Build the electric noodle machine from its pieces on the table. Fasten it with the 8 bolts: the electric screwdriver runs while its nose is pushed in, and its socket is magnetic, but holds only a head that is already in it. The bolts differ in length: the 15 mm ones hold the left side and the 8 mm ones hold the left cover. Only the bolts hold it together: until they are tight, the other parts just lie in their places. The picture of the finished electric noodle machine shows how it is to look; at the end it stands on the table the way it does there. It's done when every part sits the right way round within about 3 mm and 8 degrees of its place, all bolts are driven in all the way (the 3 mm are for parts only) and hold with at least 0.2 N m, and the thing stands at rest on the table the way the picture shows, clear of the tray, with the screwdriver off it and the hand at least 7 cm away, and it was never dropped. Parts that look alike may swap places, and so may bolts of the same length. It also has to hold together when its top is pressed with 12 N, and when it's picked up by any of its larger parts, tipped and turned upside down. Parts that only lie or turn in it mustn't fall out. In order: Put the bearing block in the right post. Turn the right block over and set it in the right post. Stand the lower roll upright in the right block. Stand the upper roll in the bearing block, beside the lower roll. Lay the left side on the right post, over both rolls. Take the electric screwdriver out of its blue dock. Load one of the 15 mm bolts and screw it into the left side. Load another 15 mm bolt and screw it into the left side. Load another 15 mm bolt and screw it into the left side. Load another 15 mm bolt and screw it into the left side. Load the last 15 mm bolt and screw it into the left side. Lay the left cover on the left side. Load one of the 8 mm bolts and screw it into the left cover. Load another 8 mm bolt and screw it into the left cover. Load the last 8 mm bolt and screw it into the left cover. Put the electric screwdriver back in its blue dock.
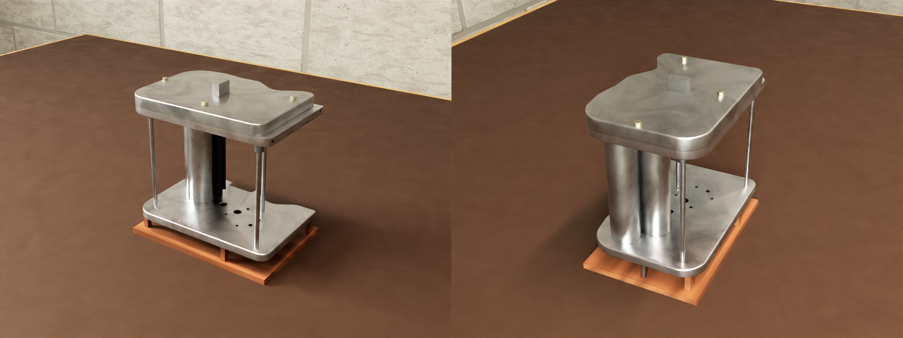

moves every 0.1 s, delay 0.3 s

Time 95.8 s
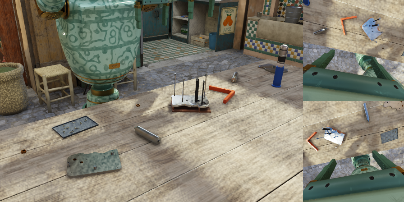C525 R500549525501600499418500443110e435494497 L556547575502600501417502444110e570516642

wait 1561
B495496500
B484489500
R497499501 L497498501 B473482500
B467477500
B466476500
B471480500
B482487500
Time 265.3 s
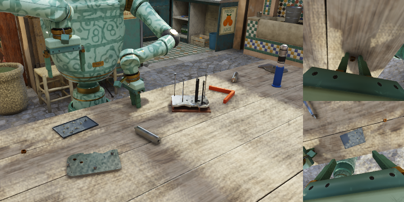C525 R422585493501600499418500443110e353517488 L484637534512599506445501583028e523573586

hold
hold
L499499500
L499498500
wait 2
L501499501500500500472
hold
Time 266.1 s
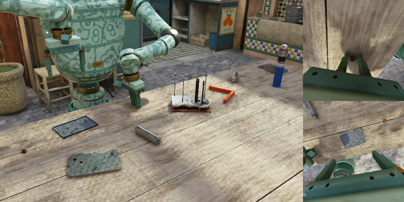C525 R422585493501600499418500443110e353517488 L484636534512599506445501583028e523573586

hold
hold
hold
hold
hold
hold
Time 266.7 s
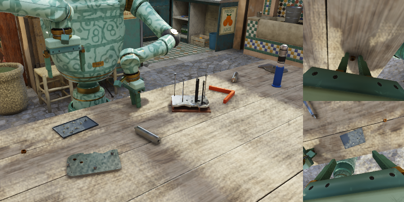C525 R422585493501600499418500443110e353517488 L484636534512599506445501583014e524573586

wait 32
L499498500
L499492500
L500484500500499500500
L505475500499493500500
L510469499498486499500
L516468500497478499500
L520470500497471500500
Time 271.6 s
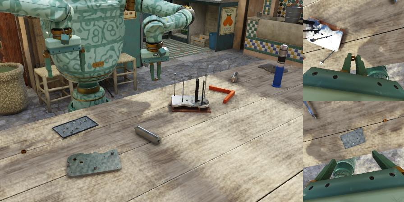C525 R422585493501600499418500443110e353517488 L510602532507600503404508472014e542546593

L527485499497466501500e506490512
L527487499498466501500
L527489499498466501500
L527491499498466501500
L529493499498466501500
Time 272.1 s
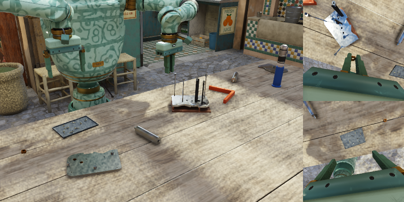C525 R422585493501600499418500443110e353516489 L523595531504600502435504424014e546538599

L530495498498466502500
L530496498498466502500
L531498498499466502500
L532501499499466502500
L532504499499466502500
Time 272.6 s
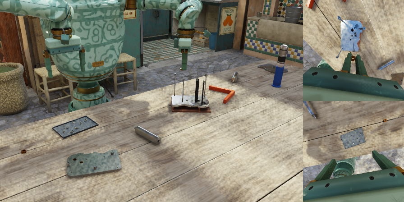C525 R422585493501600499418500443110e353516488 L540591530499600500500500400014e548534603

L532507499499466502500
L531510499499467503500
L525517500500474502500
L517524500500482501500
L508531499500491500500
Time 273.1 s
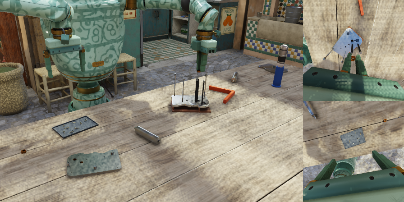C525 R422585493501600499418500443110e353516488 L557595529494600497558501419014e547534603

L501534499
L499536500
L501534501
L500528500
L499520499
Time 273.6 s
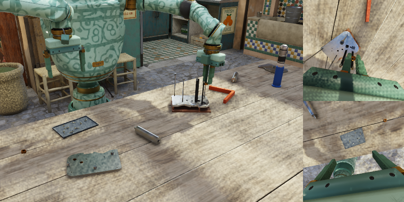C525 R422585493501600499418500443110e353516488 L560611529494600497567502426014e546542600

L499512500
L500506500
L500504501
L499503501500499500500
hold
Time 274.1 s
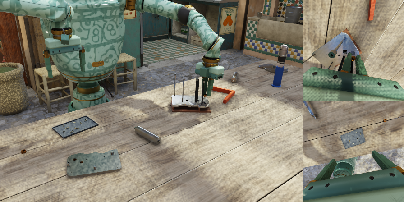C525 R422585493501600499418500443110e353516488 L560621528494600497567501426014e544548599

hold
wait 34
L499501500
L499503500500500501500
L499505501
L500506501
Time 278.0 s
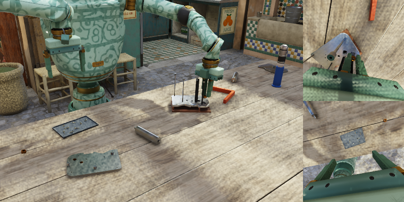C525 R422585493501600499418500443110e353516488 L560622529494600497568501426014e544548599

L500506501
L499505500
L499505501
L500505501
L500505501
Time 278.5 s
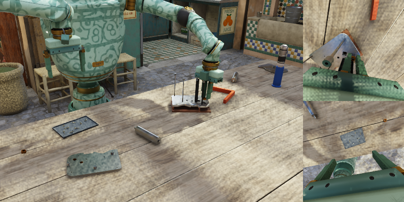C525 R422585493501600499418500443110e353516488 L560625529493600497568502426014e543550598

L499505500
L499504500
L500503500
L500503500
hold
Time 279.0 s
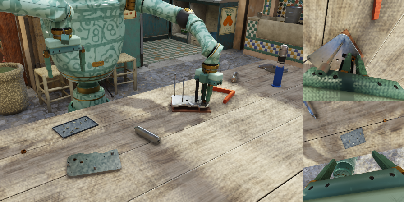C525 R422585493501600499418500443110e353516488 L560628529493600497568502426014e542552597

L500499500
hold
hold
L499500501
hold
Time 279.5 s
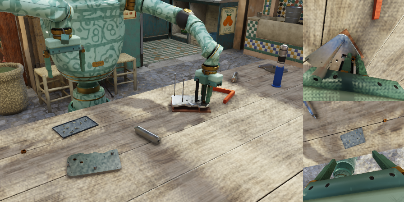C525 R422585493501600499418500443110e353516488 L560628529494600497568502426014e542552597

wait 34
L499500500
L499501500
hold
hold
hold
hold
hold
hold
hold
Le498508501
hold
L499500500
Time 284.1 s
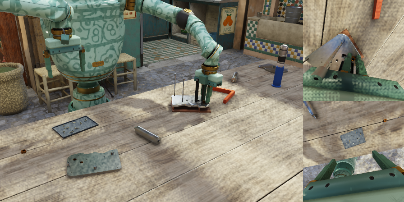C525 R422585493501600499418500443110e353516488 L560628529494600497568502426014e542552597

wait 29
L499500500
hold
hold
L499501500
hold
hold
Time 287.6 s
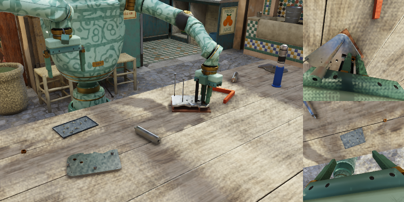C525 R423585493501600499418500443110e353516488 L559629528494600497568502426014e541554597

L498500500
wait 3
Le498507500
hold
hold
L499500500
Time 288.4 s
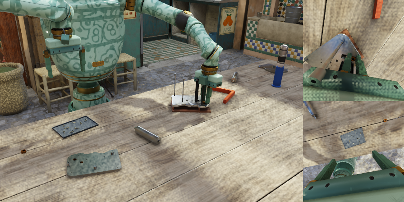C525 R423585493501600499418500443110e353516489 L559629529494600497568502426014e541555598

hold
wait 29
L499500500500501500514
L499500500500501500505
hold
hold
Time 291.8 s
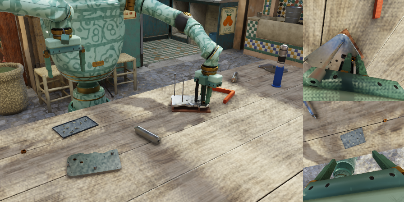C525 R422585493501600499418500443110e353516489 L559629528494600497567502426027e541556597

hold
hold
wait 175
R499501499500502499460 L500497500
R496504495501506498460 L499490500
R492510489502514496460 L499481500
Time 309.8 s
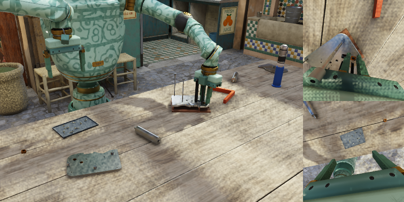C525 R422585493501600499418500443110e353516489 L559629528494600497567502426019e541556597

R487516481503523494460 L499471501
R484520475504529492460 L499464501
R483521472506532491500 L500461500
R483522472507533491500 L500461500
R483523473508533491500 L500461500
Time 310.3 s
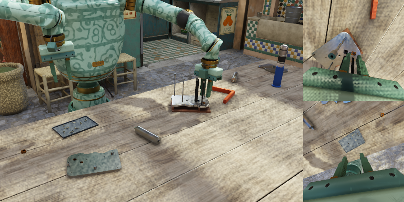C525 R418592486510599502405510472028e343523491 L559618528494600497567502426019e544550600

R483523473509533492500 L499462503
R483523472511533492500 L496466508500503501500
R484523471512532492500 L490471516500507500500
R484523470513531493500 L482476526500512500500
R484524471515531493500 L476480535500517500500
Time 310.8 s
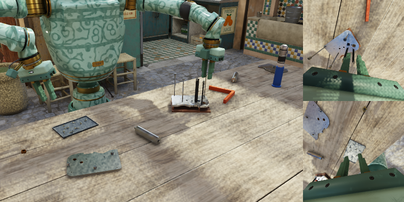C525 R408606471530595507412524541028e332532497 L558597531494600496565501424019e547541603

R483525471516531493500 L472484540500519500500
R484524473515529494500 L471487540500519500500
R486522476514524495500 L472489538500518500500
R489519480513520496500 L477492533500516500500
R491518484511516497500 L483495525500512500500
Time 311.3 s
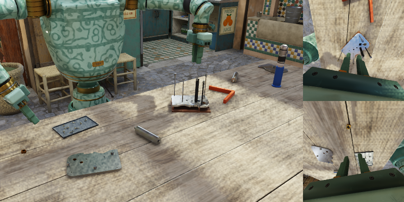C525 R401618457545589512447516583028e332538497 L546588547495600497542499409019e552536622

R493518488508512498500 L488497517500508501500
R495519492506509498500e512509495 L492497510501505501500
R497517495504506499500 L495498506501503501500
R498512497 L496499504500502500500
R499508500 L497499503500501500500
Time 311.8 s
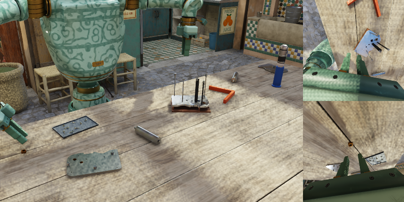C525 R396628449554583515472501596028e338545494 L538585559495600497523498403019e553535633

R500505501 L498499502
R501503501
hold
hold
hold
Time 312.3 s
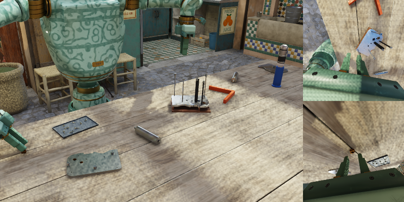C525 R396632449554583515474500597028e341547494 L537584560495600497521499402019e553535634

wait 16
R499501500
R499503500
R500504500
R500504500
R499504500
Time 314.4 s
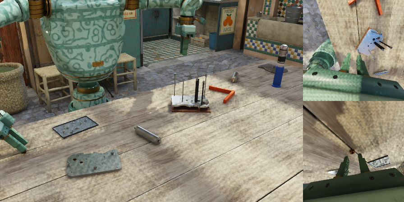C525 R396633449554583515474500597028e341547494 L537584560495600498522499402019e553535633

R499504500
R499504501
R500503501
R500503501
hold
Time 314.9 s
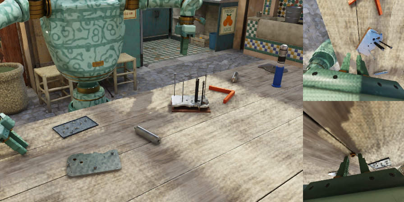C525 R396636449554583515474500597028e342549493 L537584560495600498522499402019e553535633

R500500500
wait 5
R499499501
R499498501
R500497500
R500497500
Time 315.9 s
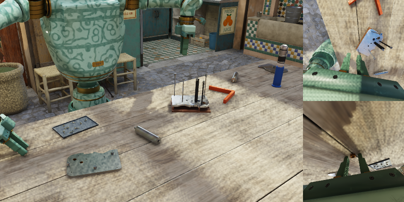C525 R396636449554583515474500597028e342549493 L537584560495600498522499402019e553535633

R500498500500500500472
hold
hold
hold
hold
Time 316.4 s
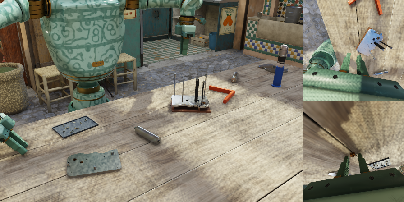C525 R396635449554583515474500597014e342549493 L537584560495600498522499402019e553535633

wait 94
R499498501
R499491501
R501483502501502499500
R508475506504507498500
R514472511507512498500
R521474515511517496500
R526478519515521495500
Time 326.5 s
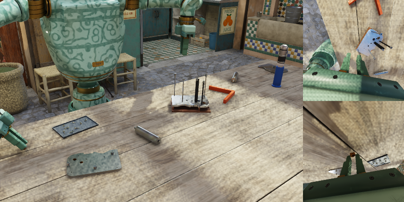C525 R397629450556582514479498598014e338545495 L537584560495600498522499402019e553535633

R530481523518524494500
R532483525520525493500
R533484526521525493500
R533485525522524493500
R532485525523523492500
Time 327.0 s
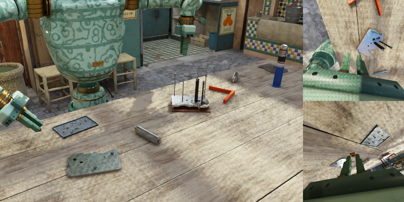C525 R412617460567573511516471594014e331541498 L537584560495600498522499402019e553535633

R531485525523522492500
R531485525524521492500e501499499
R531486525525520491500 L498499499499500500505
R531486524526519491500 L494499494498502502500
R531486524527517491500 L486498487496504505500
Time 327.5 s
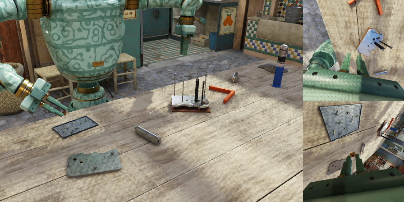C525 R430608472581558508543433561014e330541499 L537584560495600498522499402019e553535633

R532485526527516491500 L476497475492506508497
R531486527528515491500 L468497465489508511500
R530485526528514490500 L462496460487510512500
R530485525528513490500 L459494459485510512500
R530484525529512490500 L459494458484509512500
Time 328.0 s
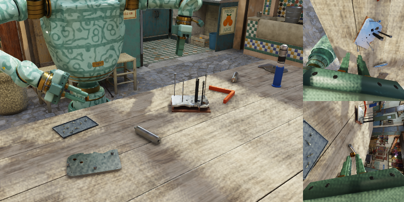C525 R447601484591541505540409506014e333546498 L528584550483598488514491401021e553537628

R531484526530511490500 L460494458484509512500
R530485525530510490500 L460494459484509512500
R529485523529508489500 L463494461484509511500
R527485522527506490500 L469496467486507509500
R525486521524505491500 L474499474489505507500
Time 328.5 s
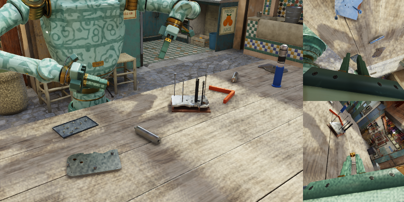C525 R463594496598521501519416449014e338565502 L506581528459586469501467406021e550546615

R523488519520504493500 L477500480491503505500
R520490516516503494500 L479502484493502503500
R517491512511501496500 L480503487495501502500
R514492509506500497500 L483504491497501502500
R510493505 L488503495
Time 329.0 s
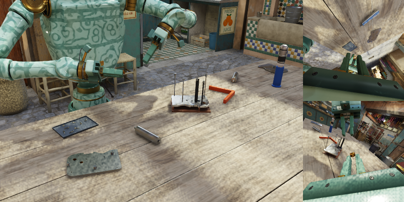C525 R476587506600506498502442418014e348583510 L492581515446574459498450413021e545554606

R506496503 L492503498
R503498502500500500500 L494502499
R502499502 L495502499
R501499501
hold
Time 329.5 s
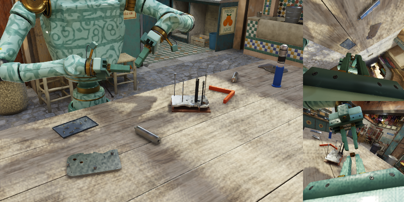C525 R481585508600503498500447415014e353586511 L486583512445572458498448415021e543557602

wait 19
L499500500
L497501499499500499500
L496502498
L495502499e497505498
L495501499499499500500
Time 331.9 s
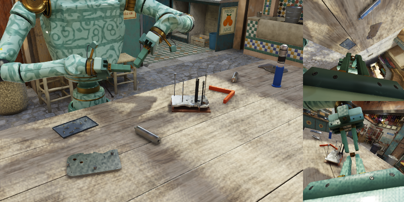C525 R481585508600503498500447415014e353586511 L485583512445572457498448415021e542557602

L496501499
L497501499
L497501500
L500500500
L500499501
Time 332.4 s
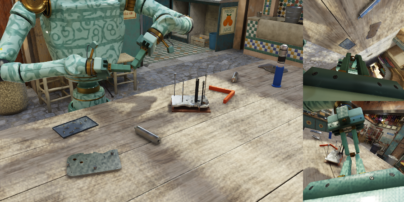C525 R481585508600503498500447415014e353586511 L483584511445571456498446416021e541559601

hold
hold
hold
hold
hold
